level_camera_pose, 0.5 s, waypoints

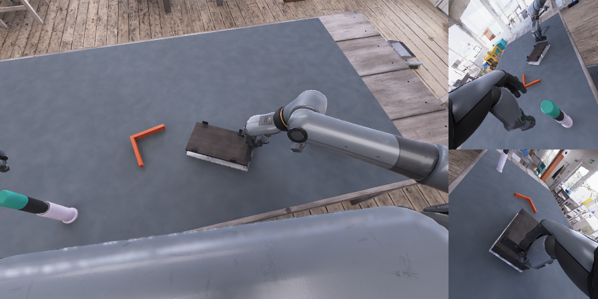R 98 594 325, 0 100 0, -96 0 27, 0, tips 17 40 123, 24 54 125, 6 54 124, -14 43 56. L -506 409 150, 0 100 0, -74 0 -68, 55, tips 17 -11 123, 27 -82 125, 6 -83 124, -16 -83 121. Base. Camera 689, 0 89 46, 100 0 0
R525648331500600500404500527000t500500500i500500500m500500500r500500500 L374602287500600500426500432055t500500500i500500500m500500500r500500500 B500500500

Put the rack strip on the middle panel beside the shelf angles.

R524651331493600503404493527000t502514494i499491496m500494497r500500501 L374602288500600500426500432056t500501500
